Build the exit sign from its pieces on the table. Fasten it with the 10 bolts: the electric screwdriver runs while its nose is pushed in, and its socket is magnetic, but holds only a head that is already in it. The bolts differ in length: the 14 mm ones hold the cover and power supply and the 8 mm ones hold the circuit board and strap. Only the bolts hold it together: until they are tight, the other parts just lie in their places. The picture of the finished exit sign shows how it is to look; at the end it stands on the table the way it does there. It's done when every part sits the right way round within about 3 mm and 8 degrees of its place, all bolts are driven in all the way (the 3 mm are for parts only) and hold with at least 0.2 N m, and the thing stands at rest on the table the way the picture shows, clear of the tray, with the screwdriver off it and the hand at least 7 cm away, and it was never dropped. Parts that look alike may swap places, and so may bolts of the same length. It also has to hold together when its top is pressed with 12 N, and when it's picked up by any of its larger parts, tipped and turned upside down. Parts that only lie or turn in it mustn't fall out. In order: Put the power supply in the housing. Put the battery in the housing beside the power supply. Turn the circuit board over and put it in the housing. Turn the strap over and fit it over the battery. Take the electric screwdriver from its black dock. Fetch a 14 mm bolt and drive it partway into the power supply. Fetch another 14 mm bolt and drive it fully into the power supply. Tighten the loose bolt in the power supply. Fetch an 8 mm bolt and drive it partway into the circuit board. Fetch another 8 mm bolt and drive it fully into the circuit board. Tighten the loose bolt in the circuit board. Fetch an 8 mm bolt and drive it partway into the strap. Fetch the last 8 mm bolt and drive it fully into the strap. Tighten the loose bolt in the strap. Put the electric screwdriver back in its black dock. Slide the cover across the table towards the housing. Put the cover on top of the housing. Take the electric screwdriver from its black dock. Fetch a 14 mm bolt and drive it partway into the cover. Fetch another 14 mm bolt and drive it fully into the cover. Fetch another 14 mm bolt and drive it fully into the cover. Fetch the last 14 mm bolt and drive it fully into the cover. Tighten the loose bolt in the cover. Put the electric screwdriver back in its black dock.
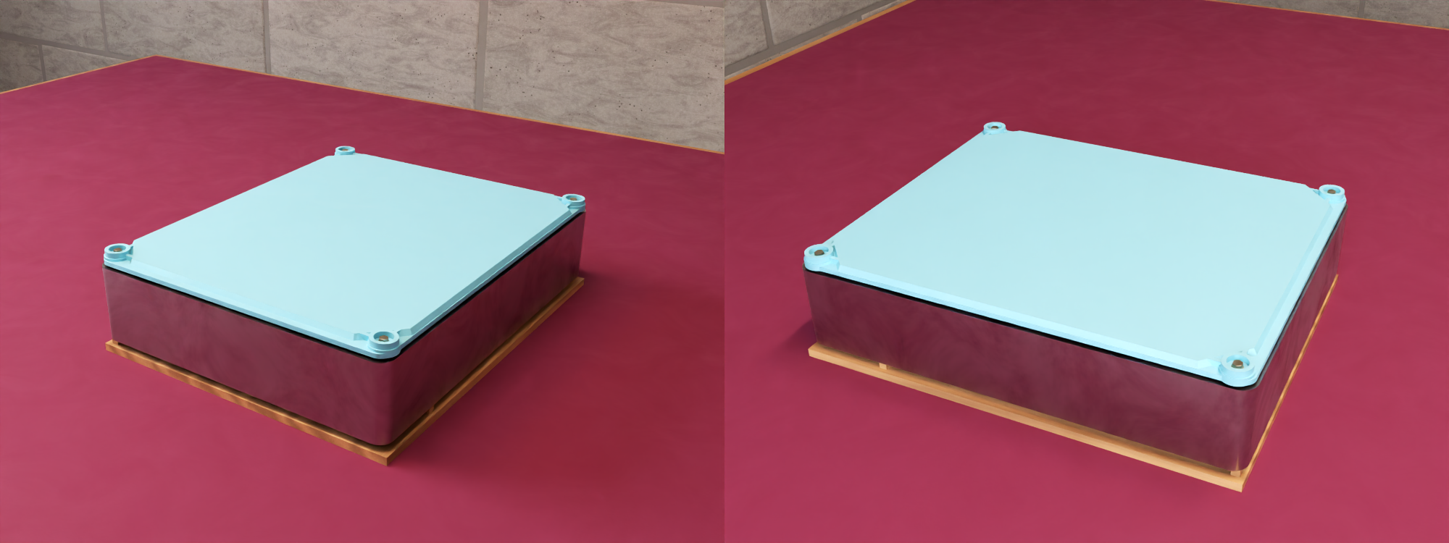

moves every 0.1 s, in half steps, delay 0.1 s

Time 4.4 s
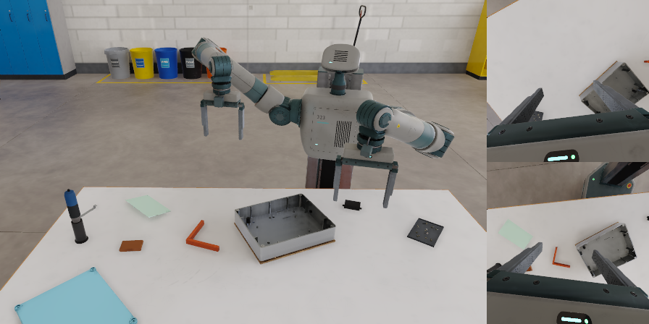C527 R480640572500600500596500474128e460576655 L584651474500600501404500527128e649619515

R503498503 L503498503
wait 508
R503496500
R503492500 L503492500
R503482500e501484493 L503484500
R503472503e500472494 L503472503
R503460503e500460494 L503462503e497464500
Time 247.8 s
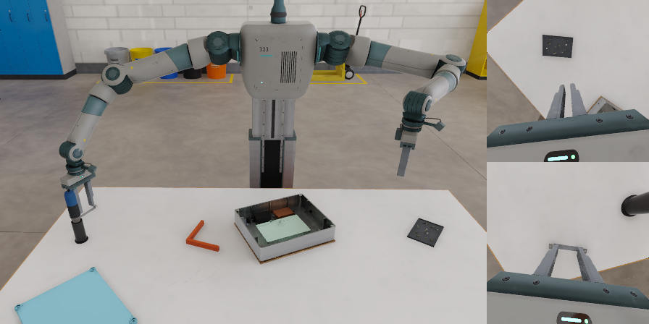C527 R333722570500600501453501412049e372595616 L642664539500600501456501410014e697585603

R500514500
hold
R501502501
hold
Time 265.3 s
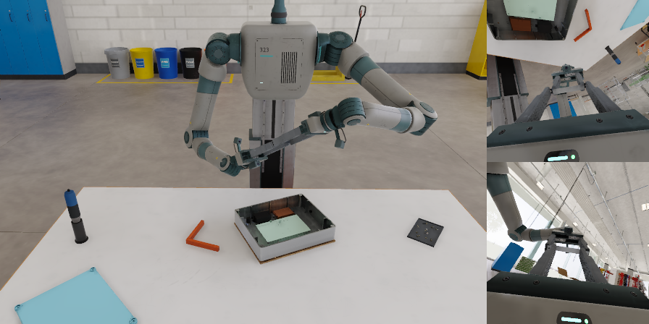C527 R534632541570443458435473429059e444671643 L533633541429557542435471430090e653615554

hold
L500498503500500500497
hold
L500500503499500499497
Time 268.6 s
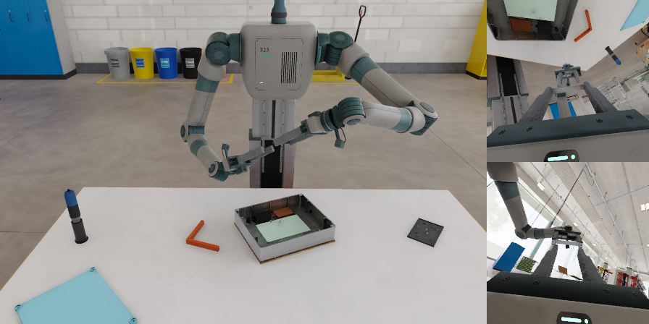C527 R521642548570443458435473429050e439668653 L533633541429557542435471430082e653615554

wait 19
R491502497504500504500 L500504503499500499500
R473508485516498515500 L503520508494502494500
R449514469528496528500 L503542514487504487500
R422522457541494541500e337420466 L503562523480506480500
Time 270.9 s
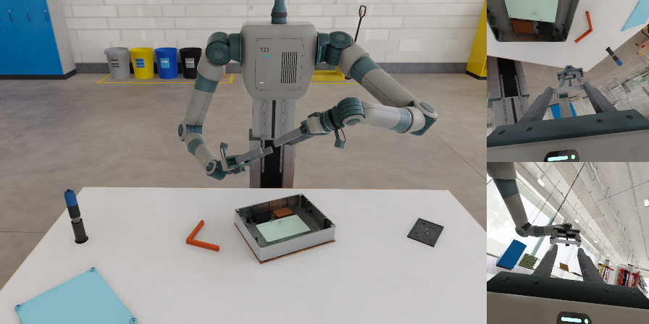C527 R519643547573449456437473427050e436667653 L534635542431559541434471430082e653615554

R403528447550494549500e317394452 L503576525477506475500
R395530444554494551500e314370438 L507582527476508473500
R395528444554498551500e321348419 L511582525476508473500
R401526447551500548500e335330405 L513578524476508473500
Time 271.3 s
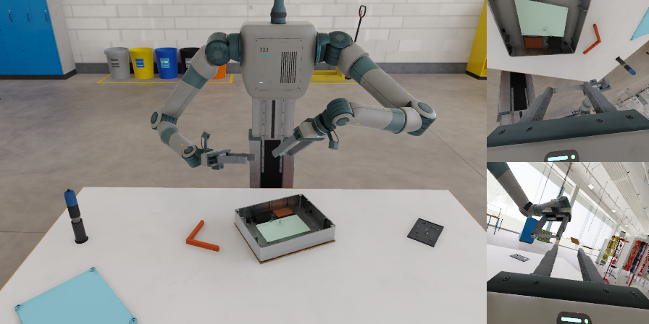C527 R504648538585484450447479418050e408651646 L534648546441573536428473437082e652615553

R403526450547502546500e355316396 L511574523477508475500
R412522455543502542500e385318398 L509566520479508476500
R422518462537504537500e414336407 L509558517483506480500
R432516469533504532500e441360420 L509550514484506482500
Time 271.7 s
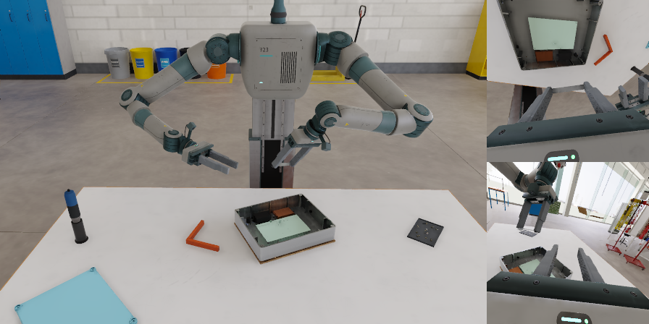C527 R488653529584521450451489413050e382623629 L535660549454584528421476444082e649616551

R436514474531504531500e460386435 L510548513486506483500
R431514482534506534500 L510550515484506482500
R419516494538508538500 L509558520483506480500
R405520508541510544500e483428486 L509564523483508477500
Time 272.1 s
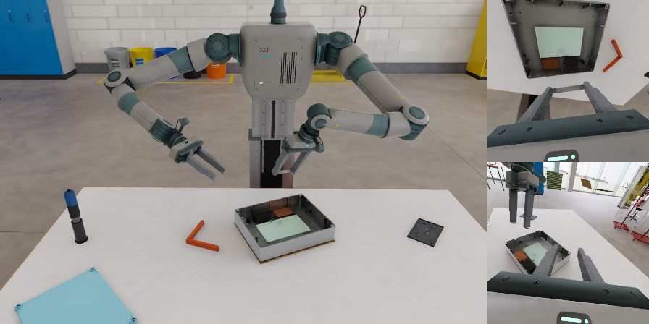C527 R477655524577545454451496413050e374601618 L537669551464591522417480448082e645618550

R391524530547512549500 L509572523480510475500
R379526549551514556500 L510578524479510470500
R370524557553518560500 L513582524477512469500
R366522559551518562500 L513582524479512468500
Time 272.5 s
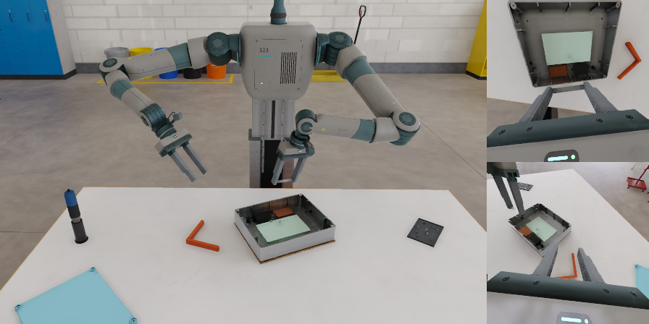C527 R458660529557575466445504417050e371589618 L538682555480597513412488455082e638622548

R367518560550520563500 L514574523480510472500
R372514562546520562500 L511562520483508475500
R386510556541518558500 L509546514487506482500e459516499
R403506547536516549500 L507534510491504489500
